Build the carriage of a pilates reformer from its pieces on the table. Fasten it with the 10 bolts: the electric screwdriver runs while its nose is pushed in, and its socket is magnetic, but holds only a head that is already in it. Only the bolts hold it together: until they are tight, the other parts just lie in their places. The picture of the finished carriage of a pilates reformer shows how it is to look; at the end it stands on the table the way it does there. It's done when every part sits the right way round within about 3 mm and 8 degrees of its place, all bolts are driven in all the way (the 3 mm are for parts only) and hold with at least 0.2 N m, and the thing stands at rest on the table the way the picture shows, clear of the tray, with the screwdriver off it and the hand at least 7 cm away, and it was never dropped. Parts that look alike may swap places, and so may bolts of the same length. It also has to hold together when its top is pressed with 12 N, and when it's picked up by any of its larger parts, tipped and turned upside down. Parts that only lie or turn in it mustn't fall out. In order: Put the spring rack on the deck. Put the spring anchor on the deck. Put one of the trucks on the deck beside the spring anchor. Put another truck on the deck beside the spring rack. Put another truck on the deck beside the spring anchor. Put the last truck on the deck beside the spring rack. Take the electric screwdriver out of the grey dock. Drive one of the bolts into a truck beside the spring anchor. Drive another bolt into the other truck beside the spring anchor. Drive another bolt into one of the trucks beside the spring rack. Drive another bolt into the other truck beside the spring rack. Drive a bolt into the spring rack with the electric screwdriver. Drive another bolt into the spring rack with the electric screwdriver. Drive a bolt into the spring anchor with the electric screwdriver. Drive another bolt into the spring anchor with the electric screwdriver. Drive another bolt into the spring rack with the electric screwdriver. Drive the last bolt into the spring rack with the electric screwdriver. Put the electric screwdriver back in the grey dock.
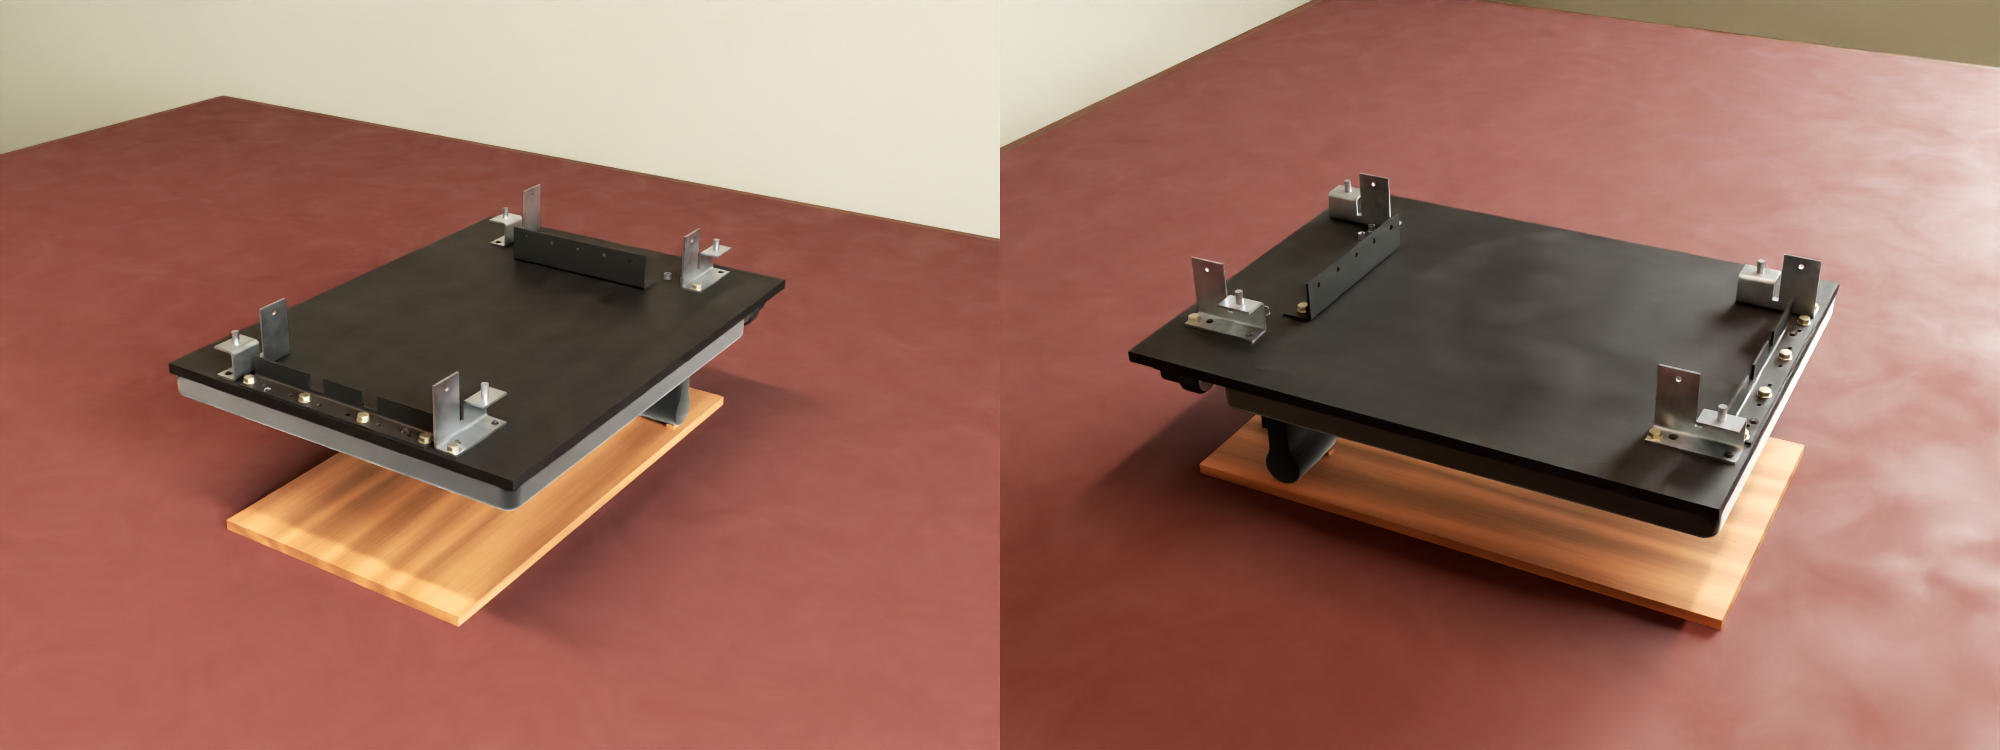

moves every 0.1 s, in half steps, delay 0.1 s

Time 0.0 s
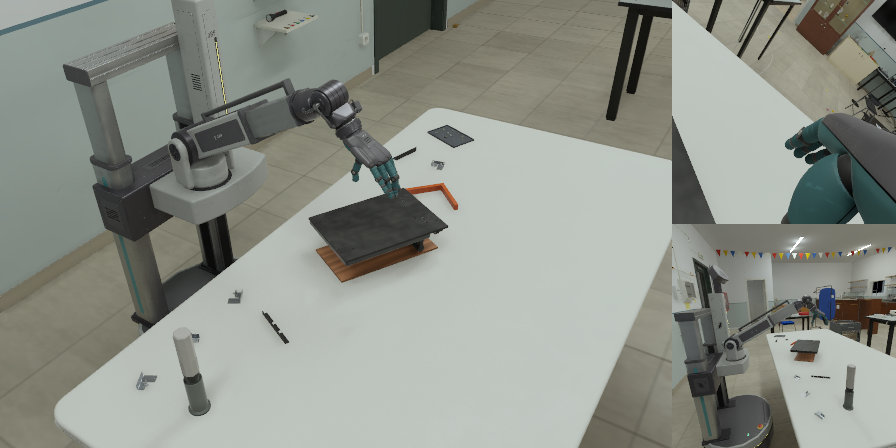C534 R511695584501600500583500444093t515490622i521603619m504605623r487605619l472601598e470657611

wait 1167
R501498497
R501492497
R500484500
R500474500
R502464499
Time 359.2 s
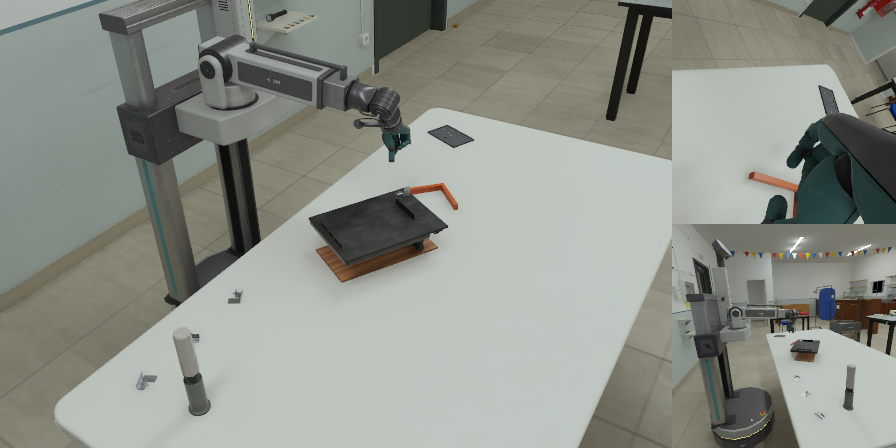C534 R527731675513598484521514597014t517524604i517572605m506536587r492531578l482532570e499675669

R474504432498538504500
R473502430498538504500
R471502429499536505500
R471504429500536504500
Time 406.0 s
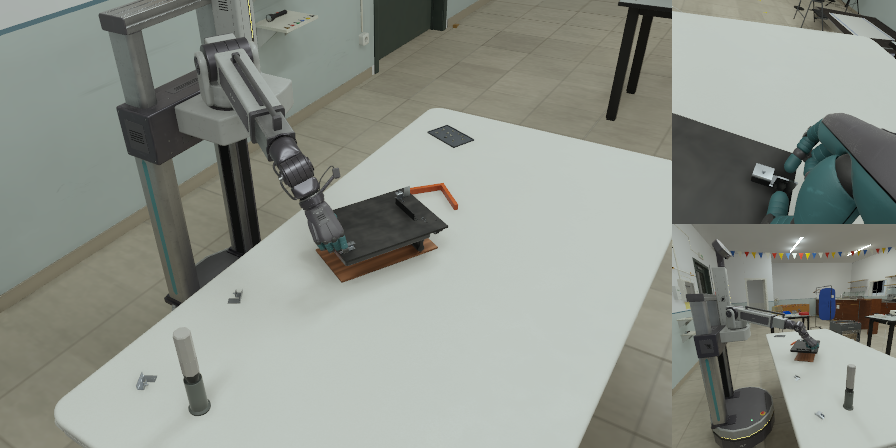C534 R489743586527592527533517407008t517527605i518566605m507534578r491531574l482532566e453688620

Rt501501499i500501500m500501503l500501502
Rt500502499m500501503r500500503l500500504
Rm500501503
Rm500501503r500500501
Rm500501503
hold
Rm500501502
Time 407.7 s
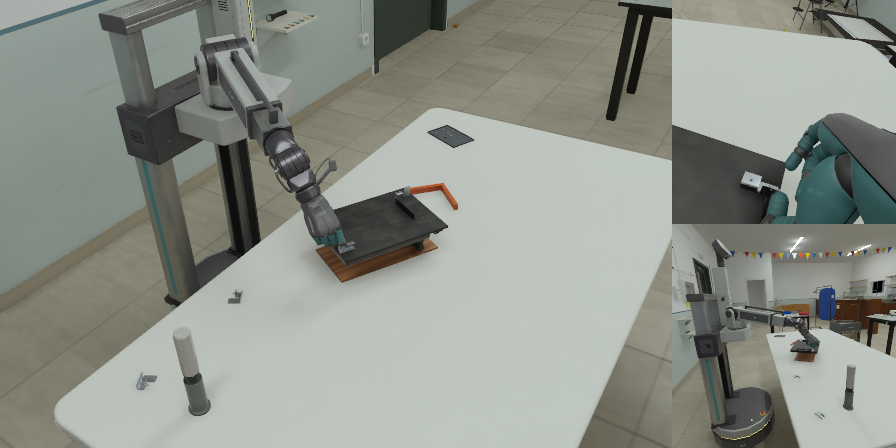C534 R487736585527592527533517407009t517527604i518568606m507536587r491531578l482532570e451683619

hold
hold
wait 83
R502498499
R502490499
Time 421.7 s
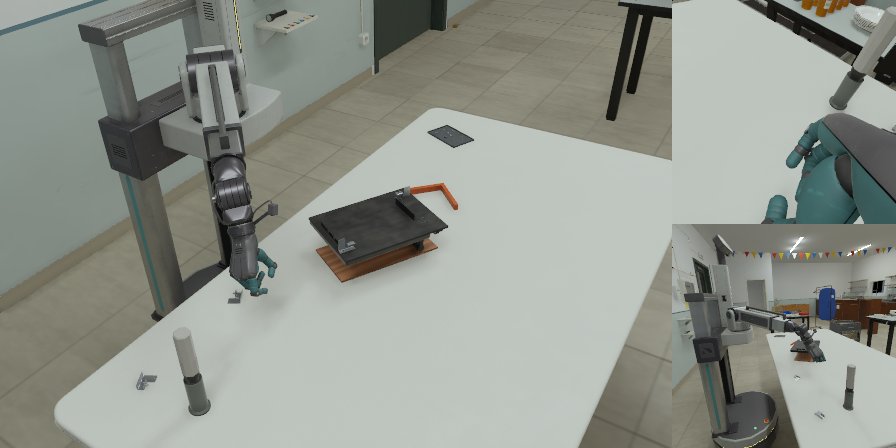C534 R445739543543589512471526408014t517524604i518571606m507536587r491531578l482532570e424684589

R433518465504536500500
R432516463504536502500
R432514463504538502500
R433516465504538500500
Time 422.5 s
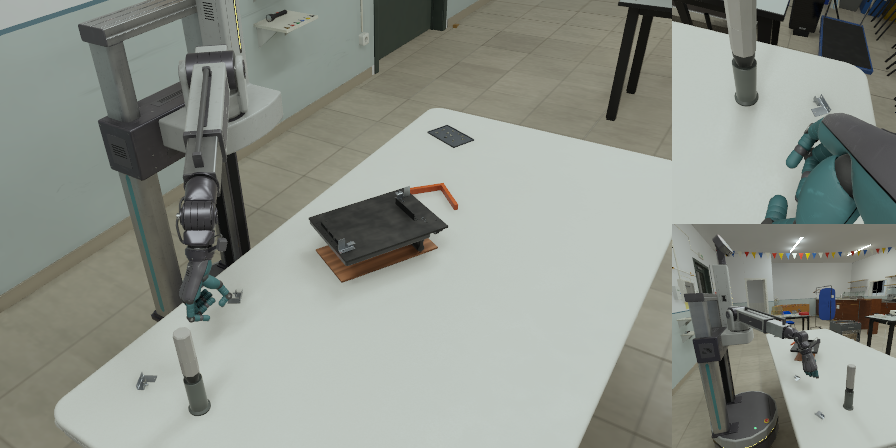C534 R415746528547588493428533439014t517524604i518571606m507536587r491531578l482532570e409689577

R433516465505538501500
R433516465505536501500
R433514465504536500500
R436514465504538500500
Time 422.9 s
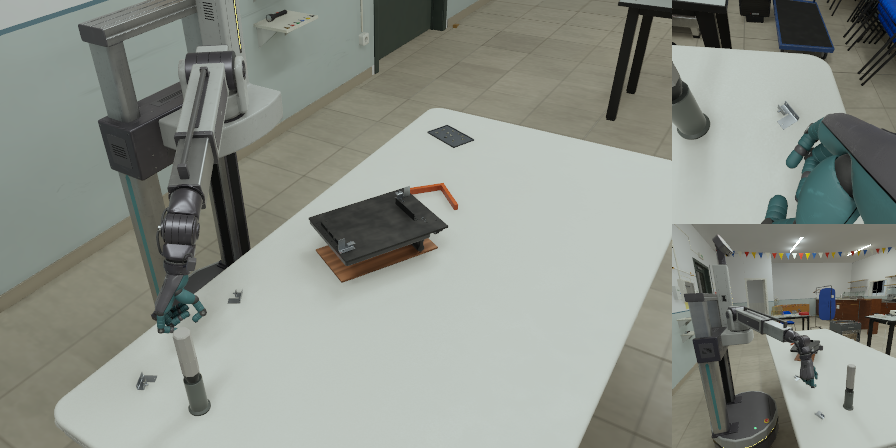C534 R400749520544588484415536462014t517524604i518571606m507536587r491531578l482532570e402691568

R434516466504538500500
R436516465504538500500
R438514464505536501500
R445512469505532501500
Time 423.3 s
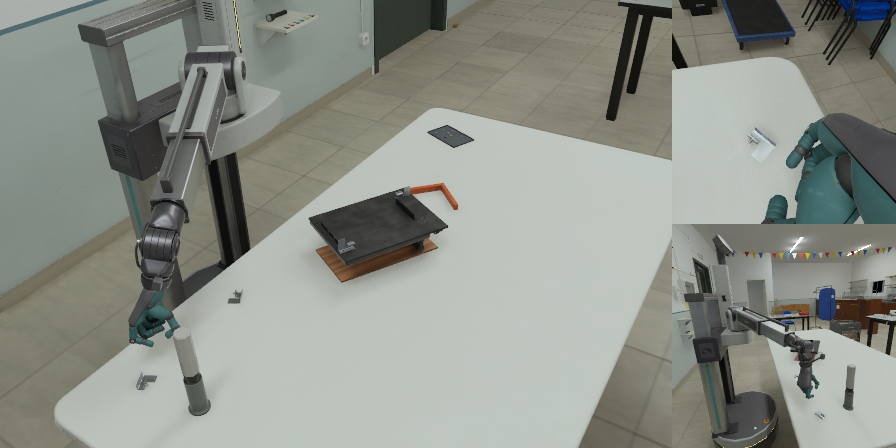C534 R386753512540588476408538488014t517524604i518571606m507536587r491531578l482532570e394694557

R455510475503526501500
R468508481502518499500
R481506490503512501500
R493502495
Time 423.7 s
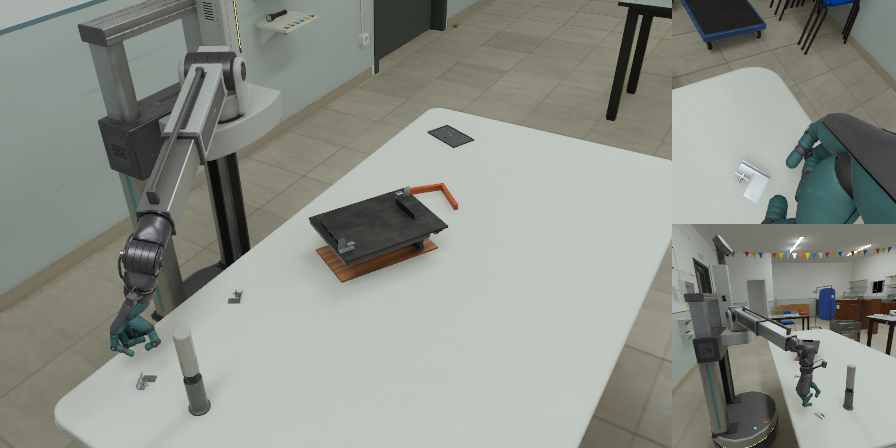C534 R376755507536589472408539505014t517524604i518571606m507536587r491531578l482532570e388695549

hold
hold
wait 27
R504502500
R509512495
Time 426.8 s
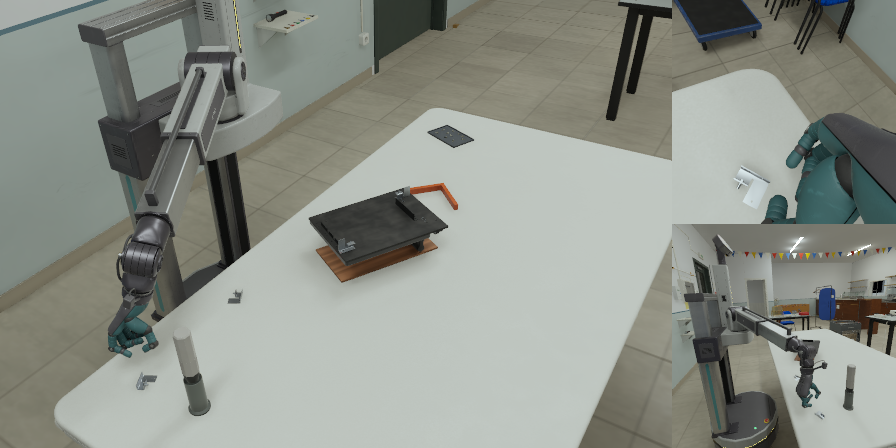C534 R376755507535589472408538506014t517524604i518571606m507536587r491531578l482532570e387696547

R517522490
R526532485498498501500
R528536484497496499500
R519532489
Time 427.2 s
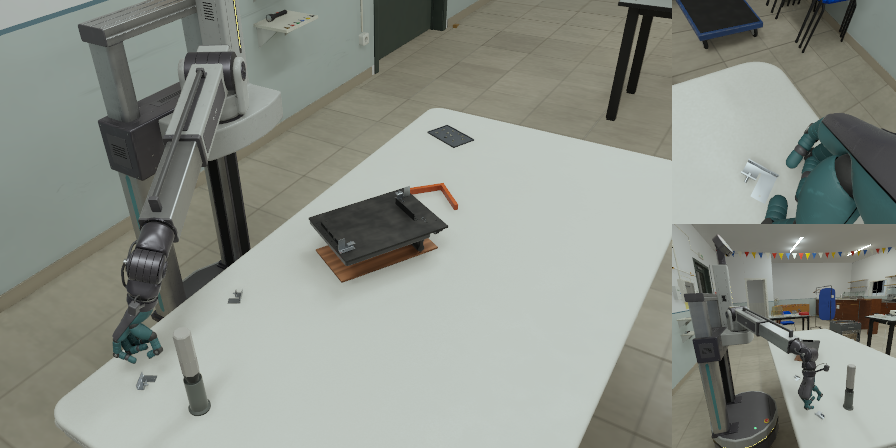C534 R379759505535589471408538506014t517524604i518571606m507536587r491531578l482532570e390700546

R510524494
R503516498
R498512501
R492510502
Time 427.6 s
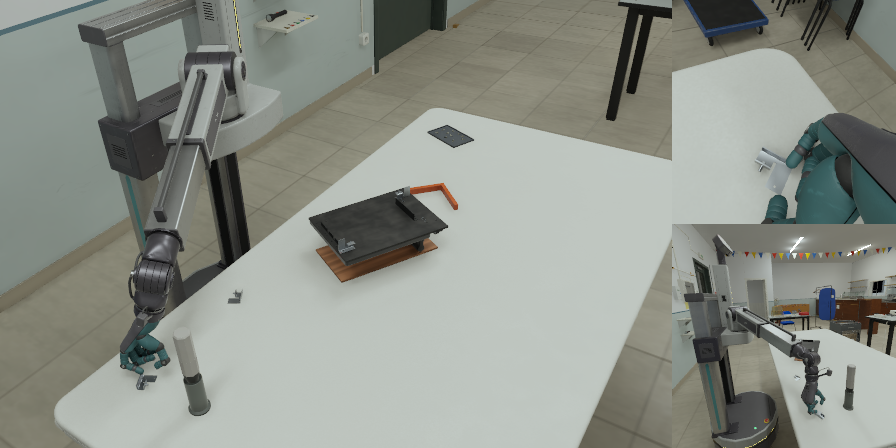C534 R381765503536589471408539504014t517524604i518571606m507536587r491531578l482532570e391705544

R491512501
R491514501i499502501
R491510501i499501500
R491508501
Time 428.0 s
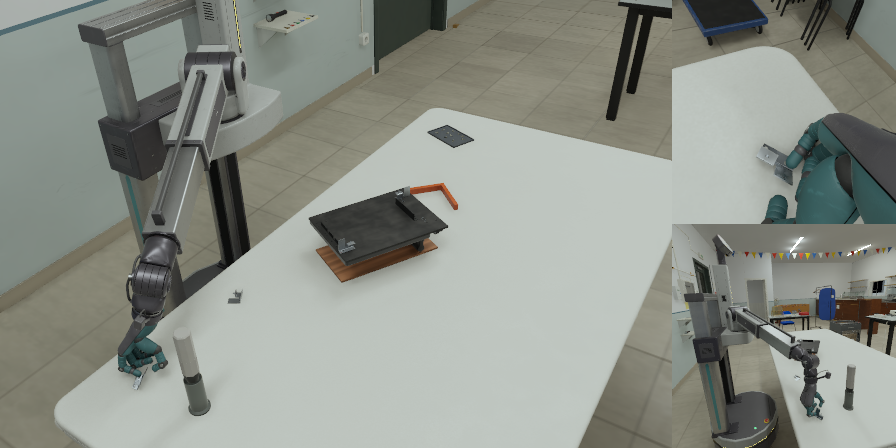C534 R379768503536589471408539504014t517524604i518571606m507536587r491531578l482532570e389707544

R493506500
R497498499
R500490500
R502480499
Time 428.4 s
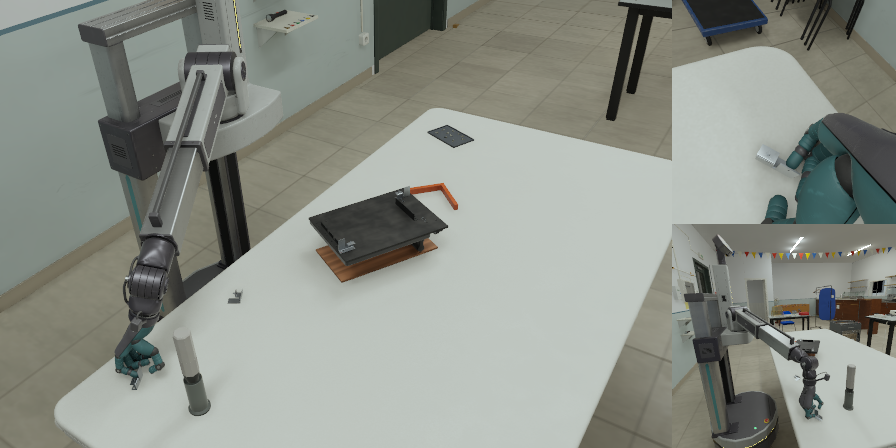C534 R377768503536589471408539504013t517524604i517570605m507536587r491531578l482532570e388708544

R502476499500500504500t500502500i500498500
R501480502502500511500t500505500i500495500
R499486503501500518500
R498486501501500525500i501495500
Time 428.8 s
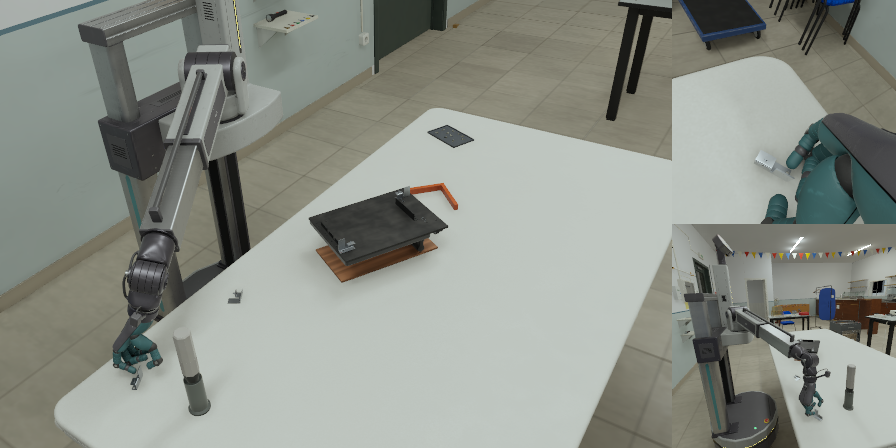C534 R377764503533590472407535505011t517526604i517570605m507536587r491531578l482532570e389704544

R498484501502500531500t500502500i501495499
R498484501503500533500
R499486503502500531500t500502500
R499488503500500528500t500503500
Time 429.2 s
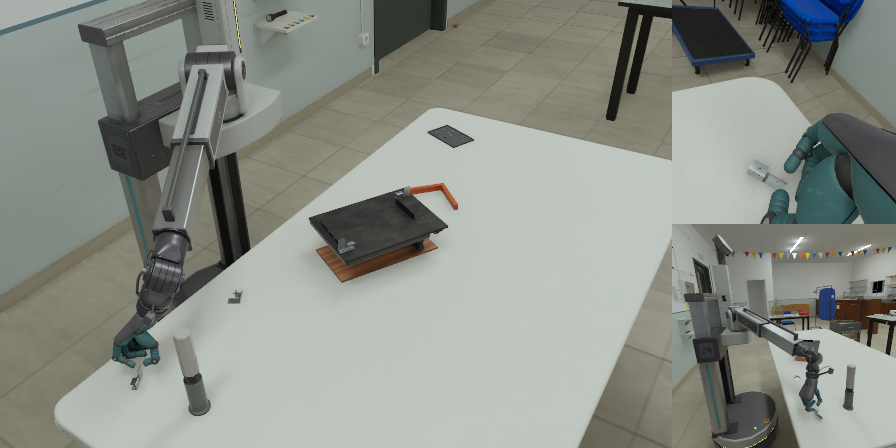C534 R375762504514595473401516505004t517530604i518564605m507536587r491531578l482532570e397704544

R499492503500500521500t500500499i500499500
R500496500t501503498i501494498m500500498r500499498l501500499
Rt501508495i502489494m500498496r500499496l502499496
Rt500499500i499501500m500500499r500500499l501500499
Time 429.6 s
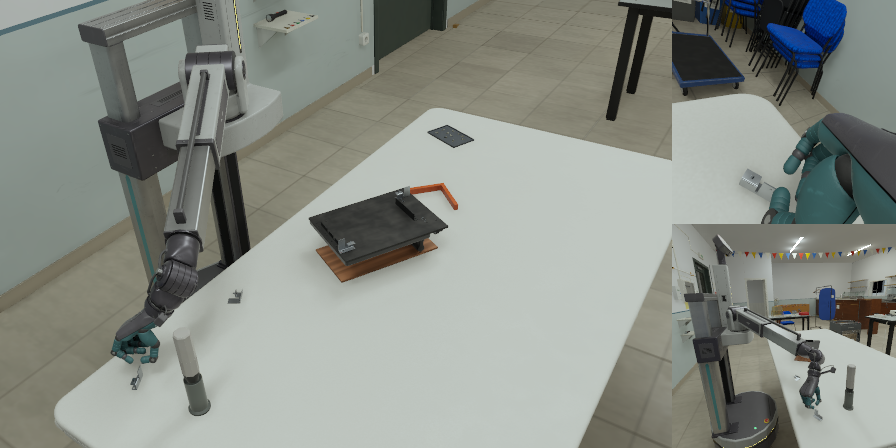C534 R374760504500596474400501505002t517532603i519562604m507536586r491531578l482532570e402706544

Rt500499502i499505502m500501502r500500501l500501502
Rl500501502
Rr500500501l500501502
hold
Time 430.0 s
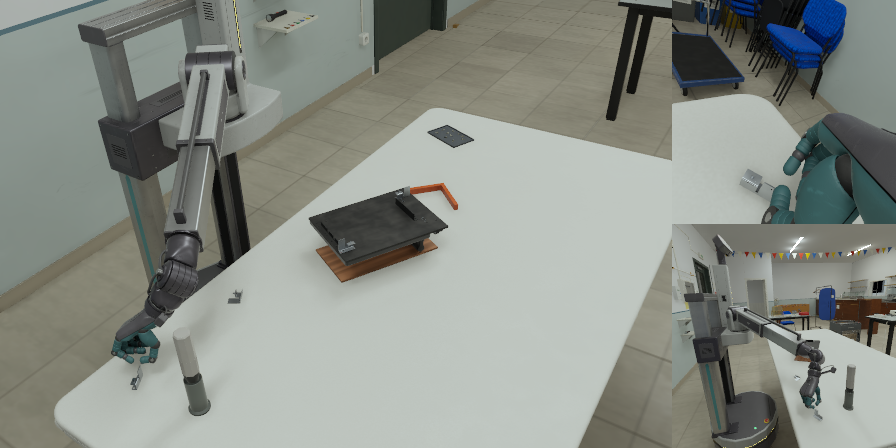C534 R374760504500596474400501505001t518533604i518562604m507536586r492531578l482532570e402706544

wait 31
R502504499
R502512496501502502500
R504520495501504502500
R503524494
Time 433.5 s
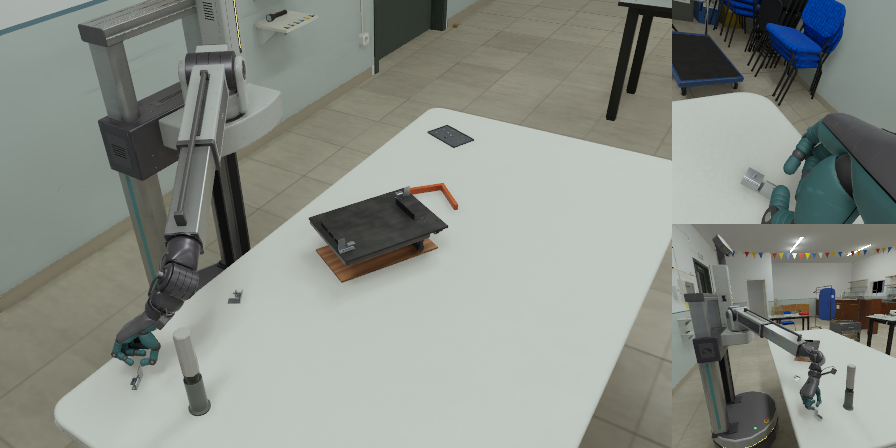C534 R374762504499597474400501506001t518533604i518563605m507537587r492531578l482532570e402707544

R503520494
R501516495
R502510496
R502504499
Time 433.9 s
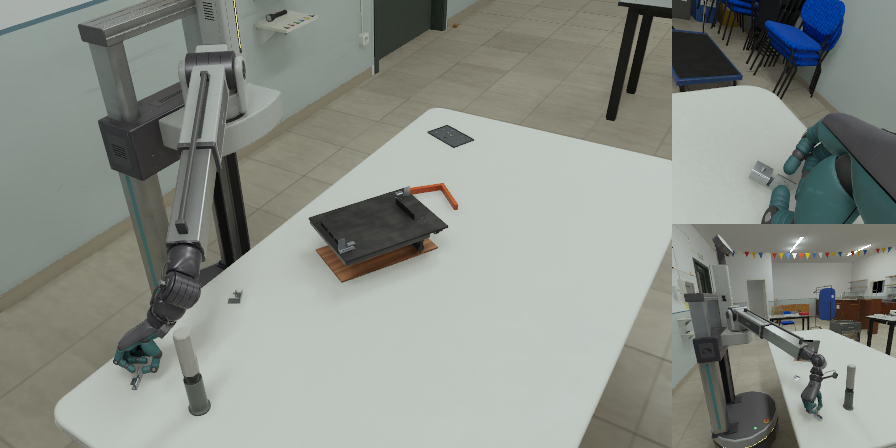C534 R374766503499597474400501506001t518533604i518563605m507537587r492531578l482532570e403711542

hold
R503500501
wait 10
Rt499502500i500499500
Rt500505500i501495499
Rt500505500
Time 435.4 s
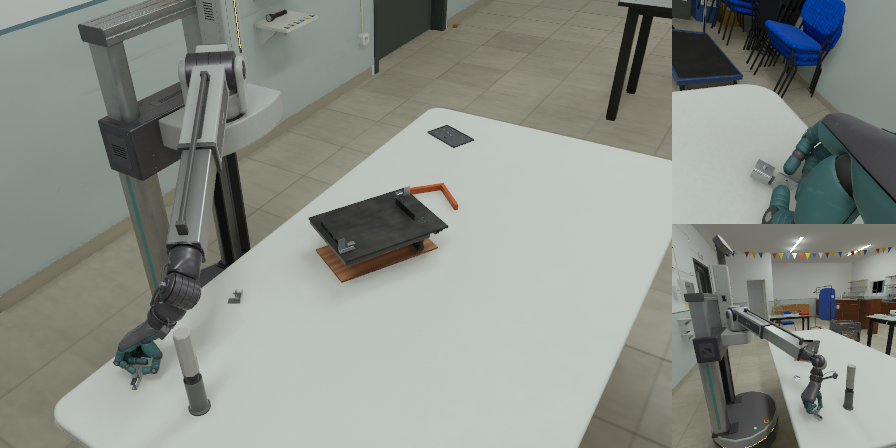C534 R374766503499597474400501506000t518534604i518562605m507537587r492531578l482532570e403712542

Ri501495499
Ri501496499
Rt500501500i501496499
Rt500502500i500496499
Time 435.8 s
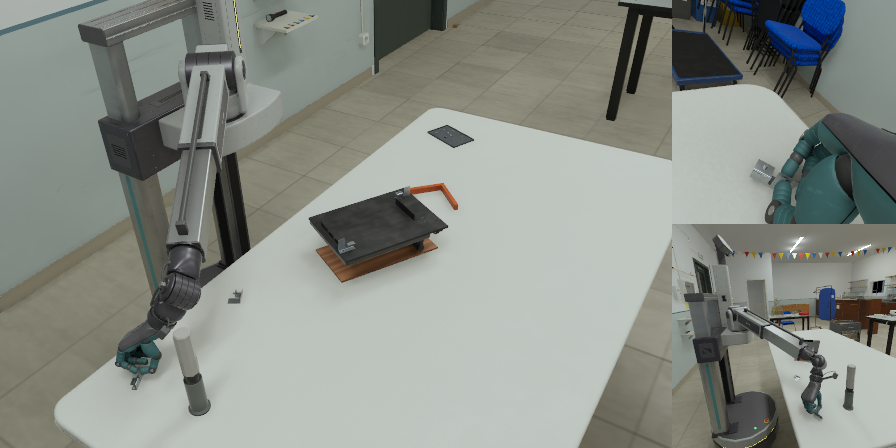C534 R374766503499597474400501506000t518539604i520556603m507537587r492531578l482532570e403712542

Rt500503500
hold
Rt500500498m500499499r500500499
Rt500501497i501497498m500498496r500499496l501499497
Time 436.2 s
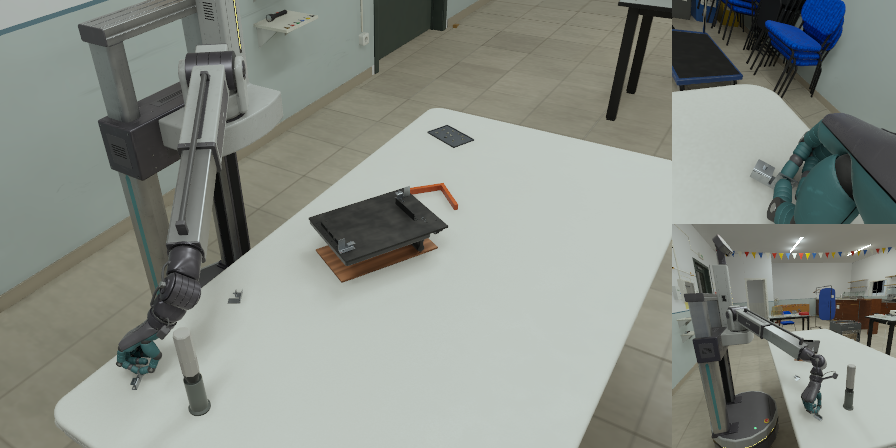C534 R374766503499597474400501506000t518540605i520554603m507537587r492531578l482532570e403712542

Rl501499496
Rt500503499m500498496r500499496
Ri500498499m500498496r500499496l501499496
Rm500498496r500499496l501500496
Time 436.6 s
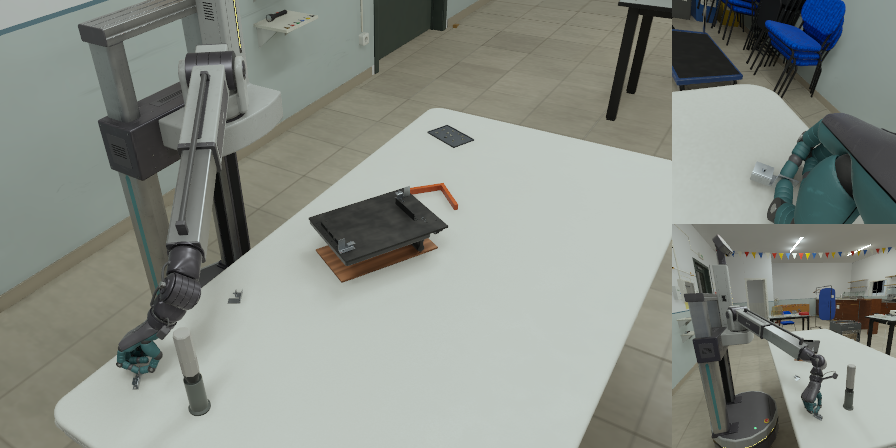C534 R374766503499597474400501506000t517540603i520552602m507534583r492530575l482531566e403712542

Rm500499496r500499496
Rm500499497r500499496l501500498
R502498499m500500497r500500496
R502490499m500500497
R503482501
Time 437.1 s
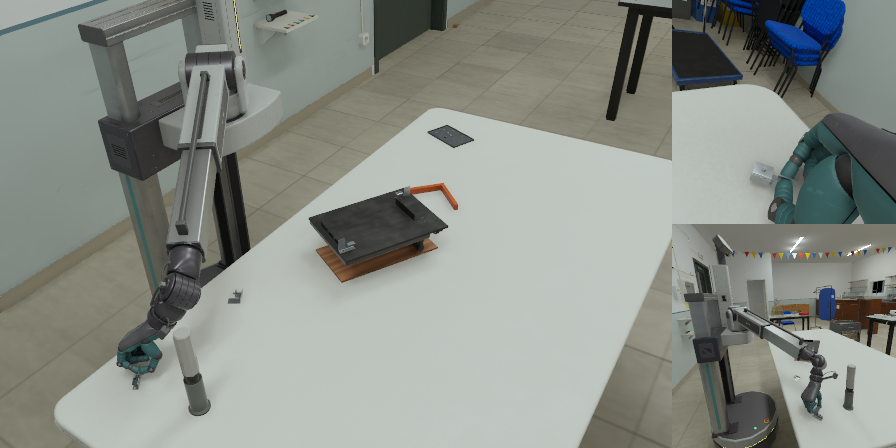C534 R374766503499597474400501506000t517540604i520552602m507533578r492529570l483531562e403712542

R501474502i501497498r500500497
R501472502
R500482500
R502494499
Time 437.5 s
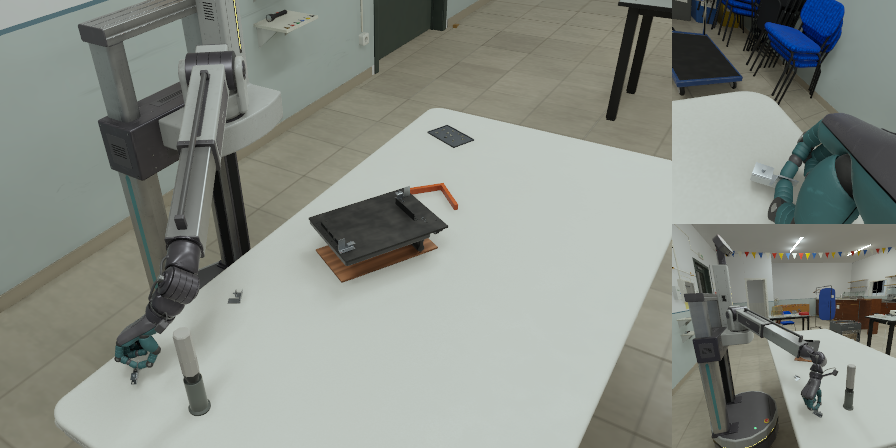C534 R374762503499597474400501506000t517540604i520552602m507533576r492529569l483531561e403707542

hold
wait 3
Rt501503499
hold
hold
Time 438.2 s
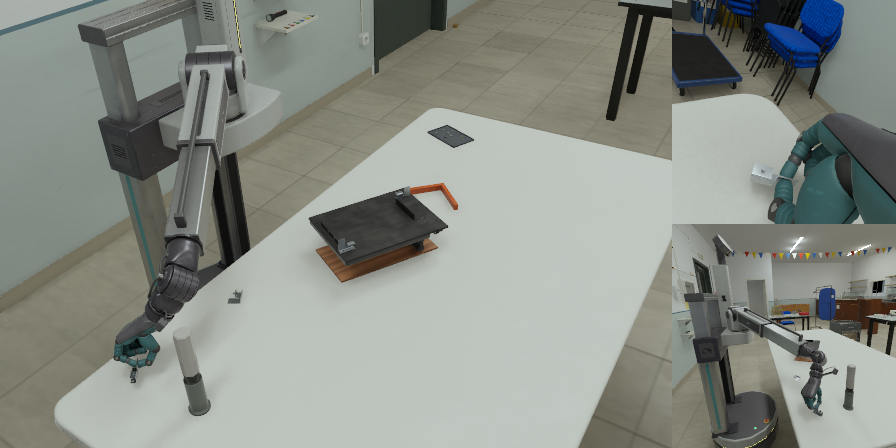C534 R374761503499597474400501506000t517540604i521552602m507533576r492529569l483531561e403707542

Rt501503498
hold
hold
hold
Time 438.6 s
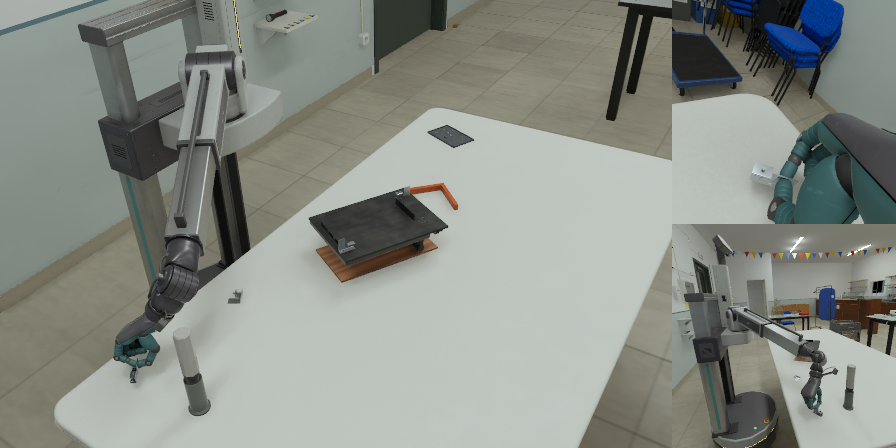C534 R374761503499597474400501506000t518540604i521552602m507533576r492529569l483531561e403707542

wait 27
Rt501503499
hold
hold
R507494505500498500500
R518486511500496500500
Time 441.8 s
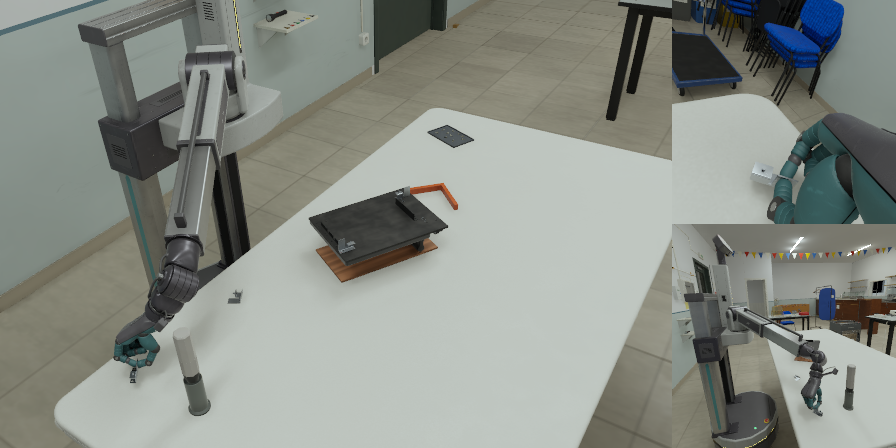C534 R374761503499597474400501506000t518540604i521552602m507533576r492529569l483531561e403707542

R533476520500490500500
R546466531502486499500
R560458539502480499500
R572454549502476499500
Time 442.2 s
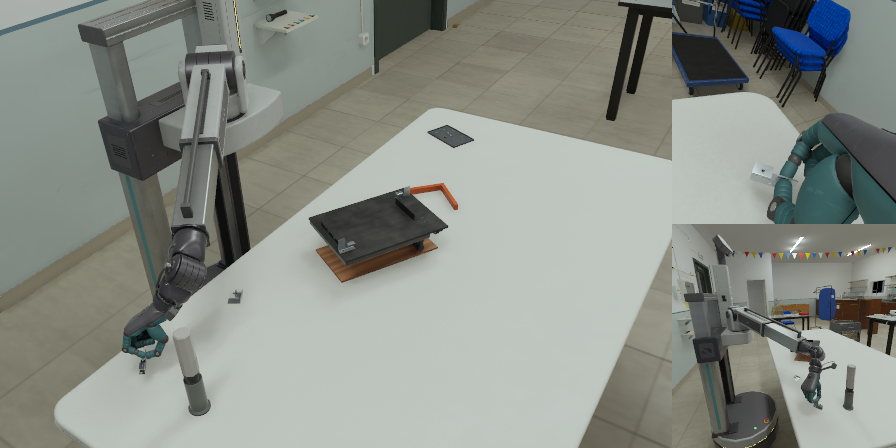C534 R380756507501597474400501500000t518540604i521552602m507533576r492529569l483531561e407703548

R579456553503474498500
R585458555502474496500
R587460554502474496500
R587462554503472498500
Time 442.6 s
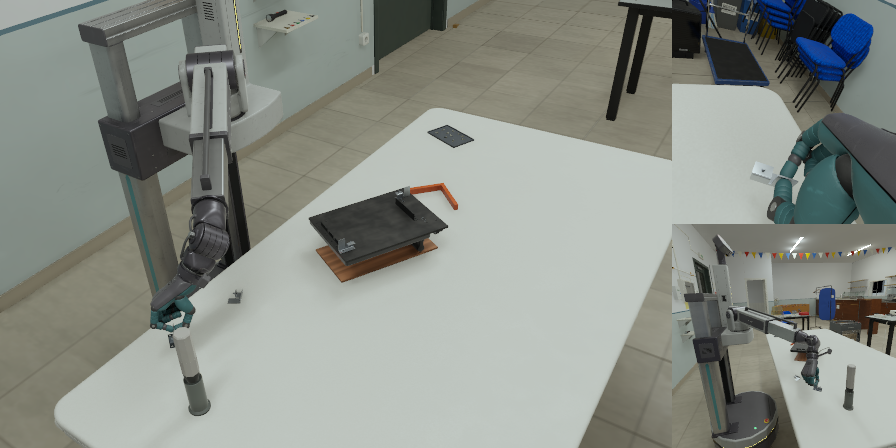C534 R397747518507597476402503482000t518540604i521552602m507533576r492529569l483531561e417694563

R588466556503472498500t501503498i500498499
R589468555502472496500
R588470556502472496500
R587472558502472496500
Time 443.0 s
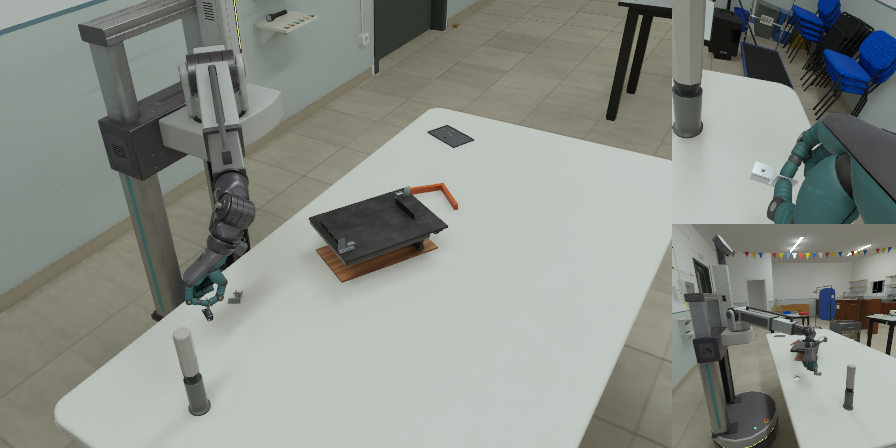C534 R415739530513597480408504462000t518540604i520552602m507533576r492529569l483531561e428686578

R587474558502472496500
R589476557502470496500
R590478556503470498500
R591478558503472498500
